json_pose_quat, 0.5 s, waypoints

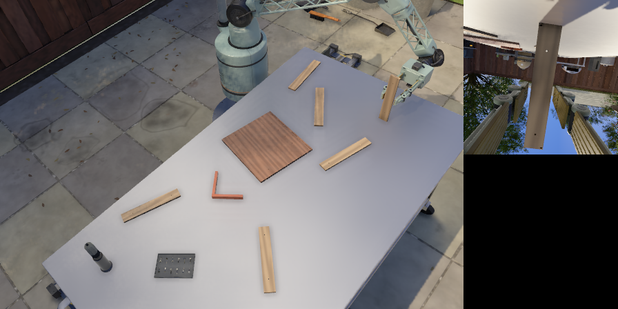R 426 -762 129, -92 -39 0, 39 -92 0, 52. Base. Camera -580 -1758 1404, 15 61 -78, 93 -36 -10
{"arm": {"position": [0.426, -0.762, 0.129], "rotation": [0.143, 0.693, 0.140, -0.693], "gripper": 0.052}, "base": [0.000, 0.000, 0.000]}

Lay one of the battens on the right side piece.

{"arm": {"position": [0.430, -0.761, 0.133], "rotation": [0.137, 0.718, 0.145, -0.666], "gripper": 0.058}}
